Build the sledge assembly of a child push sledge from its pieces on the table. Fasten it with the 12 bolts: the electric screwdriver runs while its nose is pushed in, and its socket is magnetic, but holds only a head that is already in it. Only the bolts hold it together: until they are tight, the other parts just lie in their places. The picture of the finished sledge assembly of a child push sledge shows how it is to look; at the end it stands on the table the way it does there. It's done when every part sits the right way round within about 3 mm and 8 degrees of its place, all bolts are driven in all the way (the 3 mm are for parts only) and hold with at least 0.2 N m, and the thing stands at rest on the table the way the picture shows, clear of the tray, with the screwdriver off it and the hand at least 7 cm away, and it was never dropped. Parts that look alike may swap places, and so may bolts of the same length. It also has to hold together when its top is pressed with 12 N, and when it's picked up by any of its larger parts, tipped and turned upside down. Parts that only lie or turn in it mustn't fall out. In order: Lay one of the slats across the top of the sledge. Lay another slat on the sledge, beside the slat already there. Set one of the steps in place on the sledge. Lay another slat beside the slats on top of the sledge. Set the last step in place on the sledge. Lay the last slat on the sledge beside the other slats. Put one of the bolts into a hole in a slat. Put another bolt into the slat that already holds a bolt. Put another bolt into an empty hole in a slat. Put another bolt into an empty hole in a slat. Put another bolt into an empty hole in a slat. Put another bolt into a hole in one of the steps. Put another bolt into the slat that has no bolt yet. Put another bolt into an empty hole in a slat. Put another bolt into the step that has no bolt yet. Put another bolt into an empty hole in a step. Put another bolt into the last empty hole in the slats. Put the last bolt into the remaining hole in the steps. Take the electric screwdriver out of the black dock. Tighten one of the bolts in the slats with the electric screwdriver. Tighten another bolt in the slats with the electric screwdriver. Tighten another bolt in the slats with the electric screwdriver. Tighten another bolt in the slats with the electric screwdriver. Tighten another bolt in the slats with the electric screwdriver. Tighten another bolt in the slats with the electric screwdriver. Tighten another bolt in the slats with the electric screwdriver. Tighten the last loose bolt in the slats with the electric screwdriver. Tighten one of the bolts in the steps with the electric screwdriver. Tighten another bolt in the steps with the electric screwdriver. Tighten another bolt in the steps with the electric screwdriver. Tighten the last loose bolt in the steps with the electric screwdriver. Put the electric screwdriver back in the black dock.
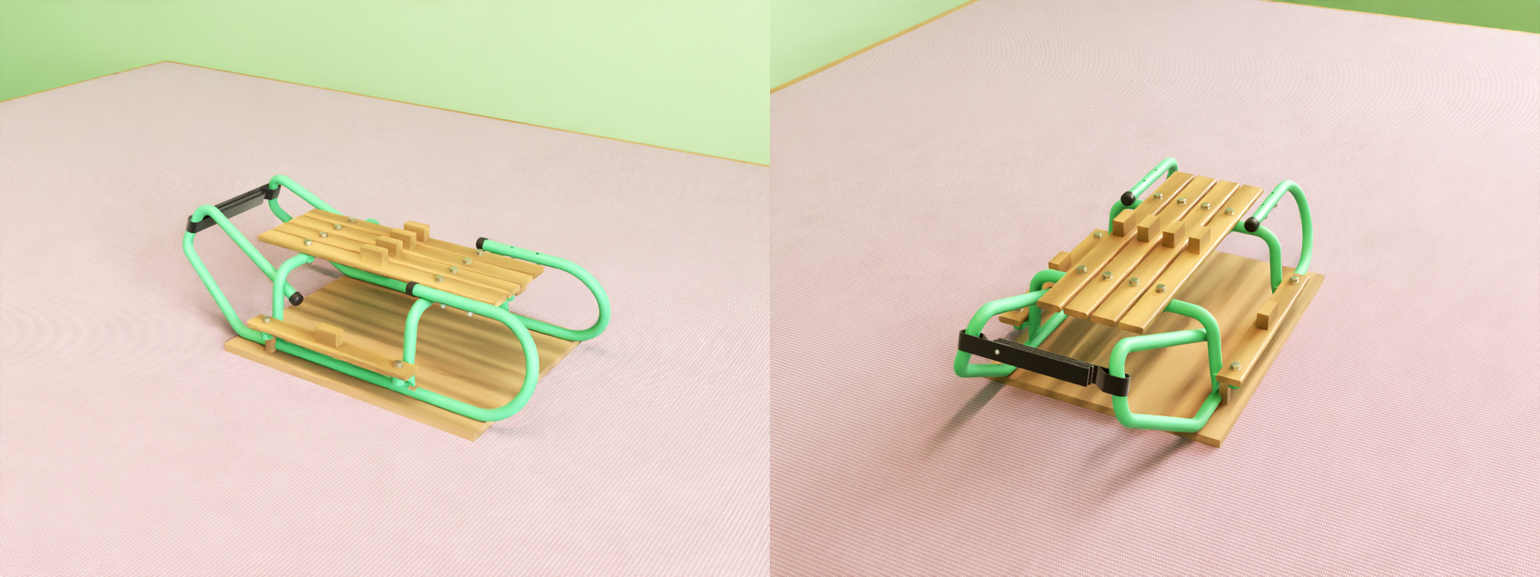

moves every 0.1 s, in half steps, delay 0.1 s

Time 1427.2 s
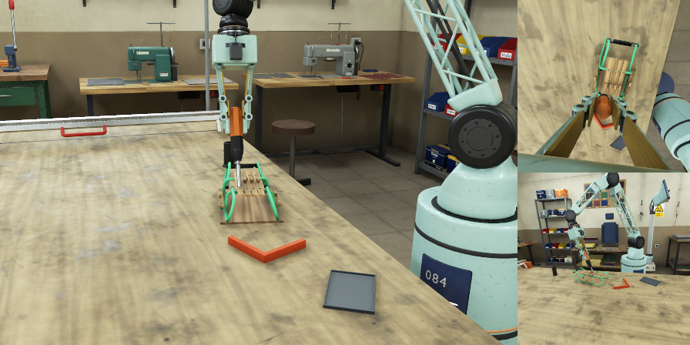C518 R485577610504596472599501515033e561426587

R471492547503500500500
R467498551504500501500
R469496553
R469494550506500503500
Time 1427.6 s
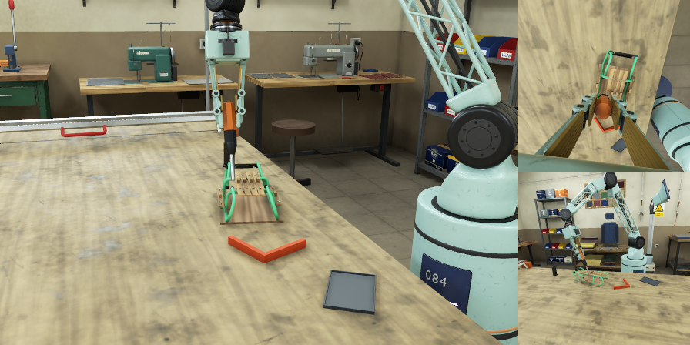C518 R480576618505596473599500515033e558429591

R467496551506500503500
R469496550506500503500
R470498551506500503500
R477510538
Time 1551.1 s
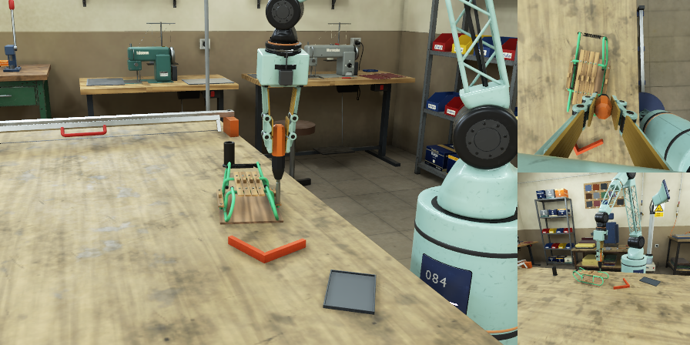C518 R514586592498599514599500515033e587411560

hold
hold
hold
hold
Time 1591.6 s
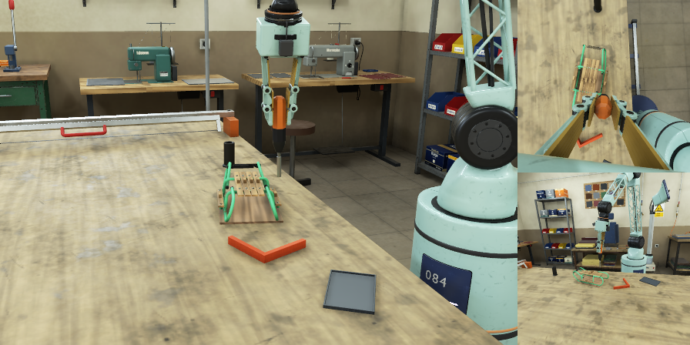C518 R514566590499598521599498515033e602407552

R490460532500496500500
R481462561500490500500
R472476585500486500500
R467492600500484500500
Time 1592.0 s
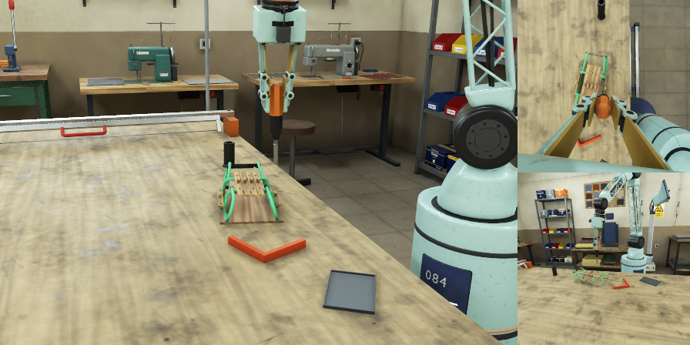C518 R510558602498598518598498522033e602407555

R465502605503484500500
R466504607504484501500
R466502604506484503500
R466504604506484503500
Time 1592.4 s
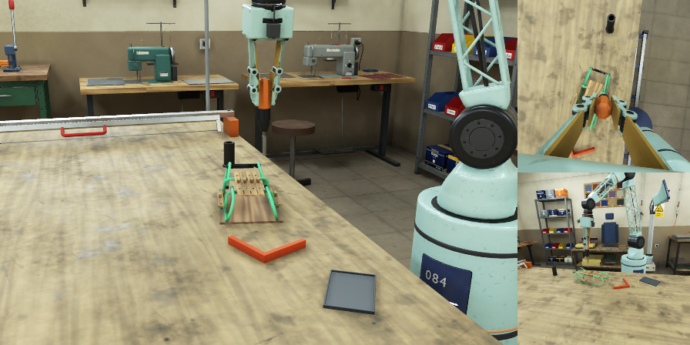C518 R503559624495599516594499534033e591411566

R465504602504484501500
R465504605504482501500
R465504605504482501500
R465504602503484503500
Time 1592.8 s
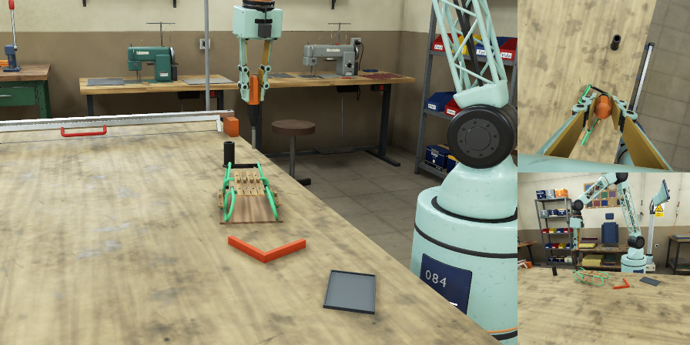C518 R495561647493599514589499546033e581416579

R465508602503484503500
R463508604504484501500
R462506605504484501500
R465504605504484501500
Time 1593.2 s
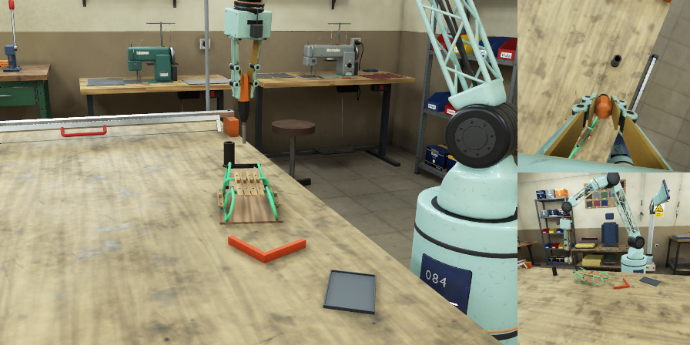C518 R487562669492599512582500557033e572424595

R467504605503484503500
R469504604503484503500
R469506598503484503500
R471506589504486501500
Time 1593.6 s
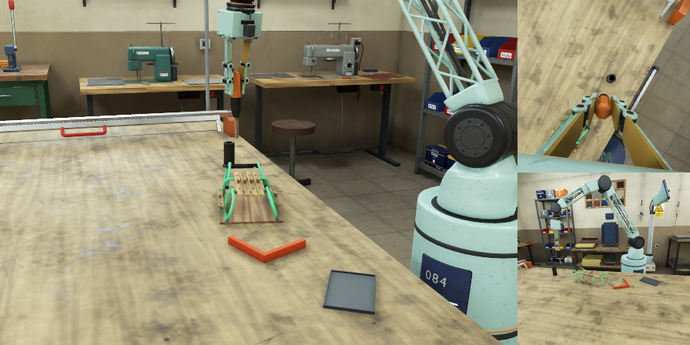C518 R480563692490599509574501567033e564434610

R474508574504488501500
R478510558504490501500
R485512535
R492512515503498503500
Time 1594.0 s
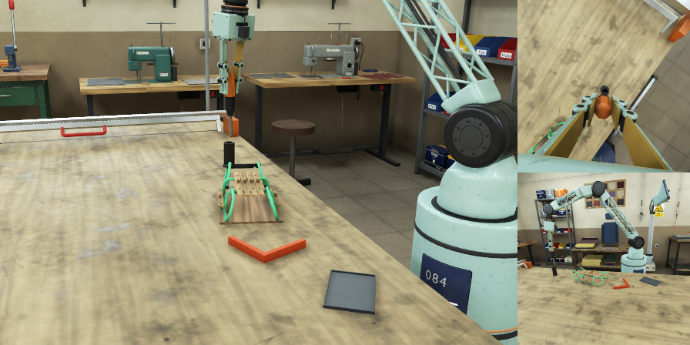C518 R476566705490599509569501572033e558442620

R497506503
hold
hold
hold
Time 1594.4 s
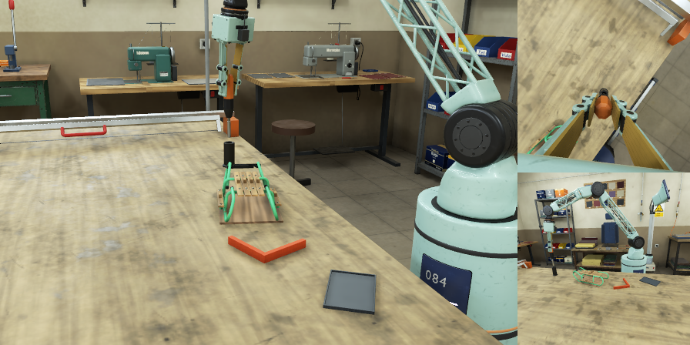C518 R475567705489599510569501572033e559442620

hold
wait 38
R500502500
R501514501
R500532503
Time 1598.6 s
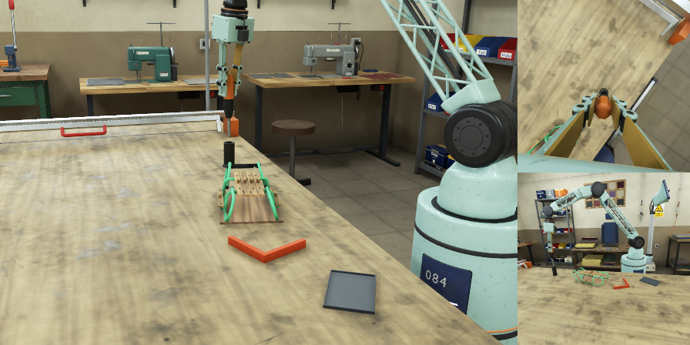C518 R475569705489599510569501572033e558442620

R500546503
R500554500
R500556500
R501552499
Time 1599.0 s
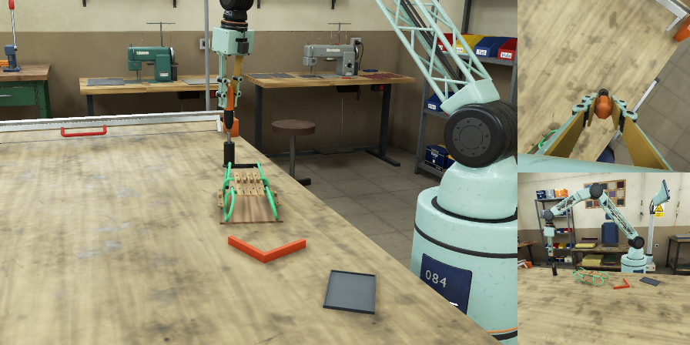C518 R475580706489599510569501572033e555446623

R501542499
R500530500
R501526499
R501524499
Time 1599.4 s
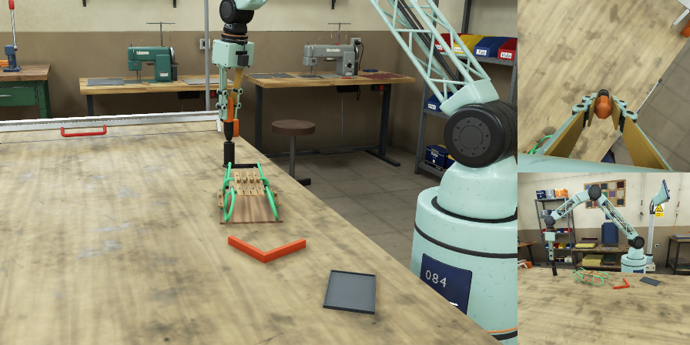C518 R475589706489599510569501572033e553448625

R500516500
R500508500
hold
R500498500
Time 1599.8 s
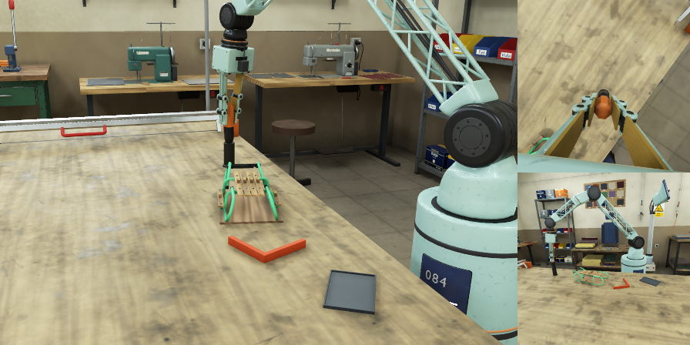C518 R475592706489599510569500572033e553449626

hold
hold
hold
R500502500
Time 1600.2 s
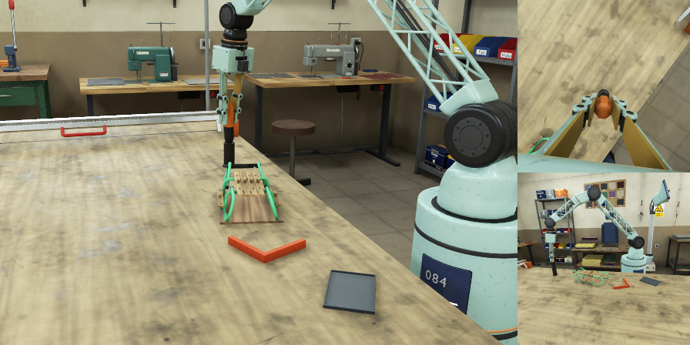C518 R475592706489599510569501572033e553449626

R500498500
R500500500500500500519
hold
hold
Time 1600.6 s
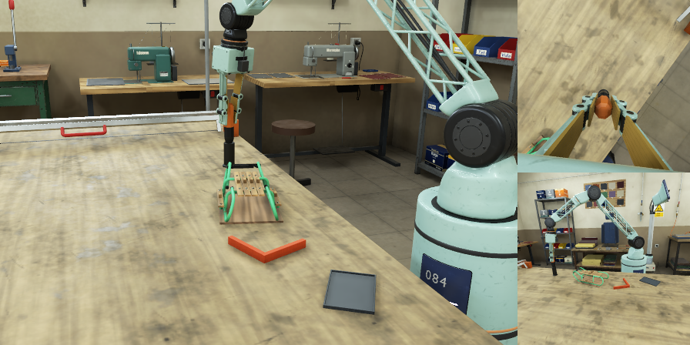C518 R475592706489599510569500572042e553449626

R500500500
R500498500
R500486500
R500470500
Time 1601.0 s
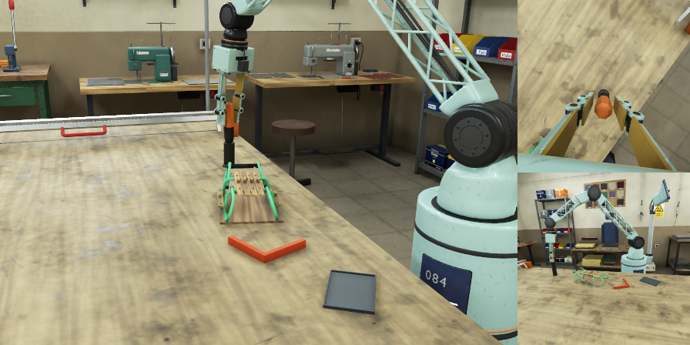C518 R475591706489599510569501572052e553449626

R500452500
R499438501
R500428500
R503424500
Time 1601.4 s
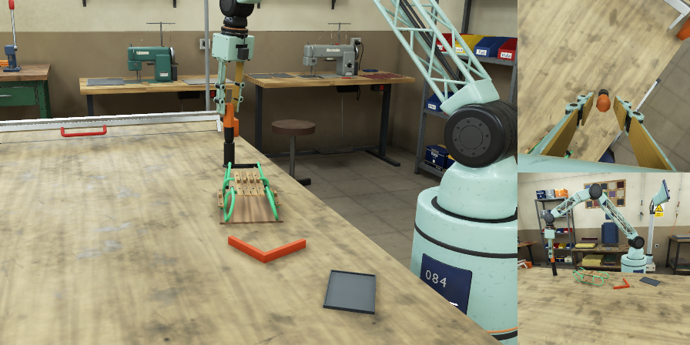C518 R475578706489599510569500572052e556445622

R501426501
R500434503
R499446501
R500460500
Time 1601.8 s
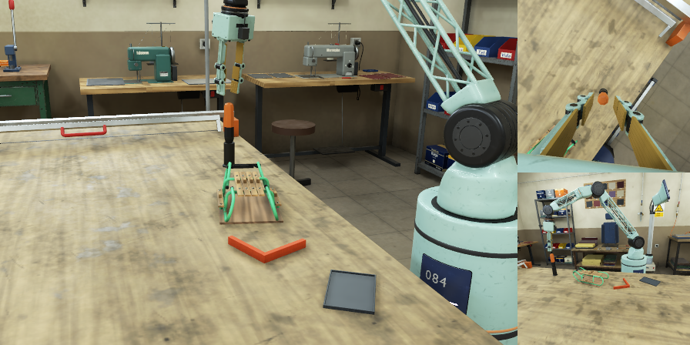C518 R475563706489599510569501572052e559441619

R500476500
R500486500
hold
hold
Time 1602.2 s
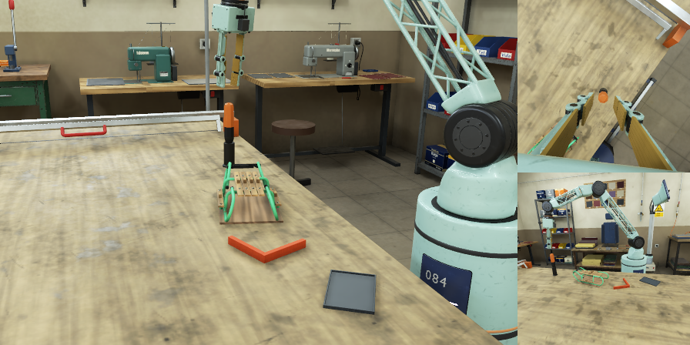C518 R475559706489599510569501572052e560440619

hold
hold
hold
hold
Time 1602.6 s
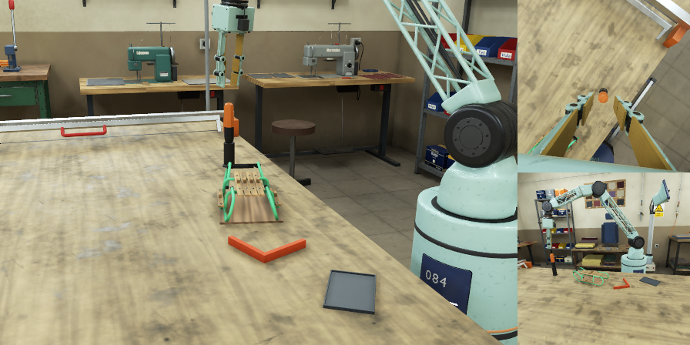C518 R475559706489599510569501572052e560440619

hold
hold
hold
hold
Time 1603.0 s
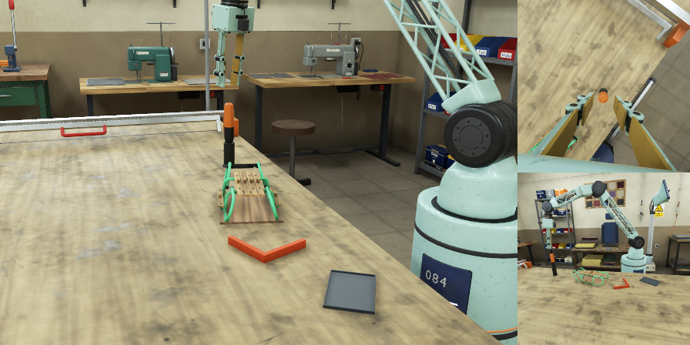C518 R475559706489599510569501572052e560440619

done
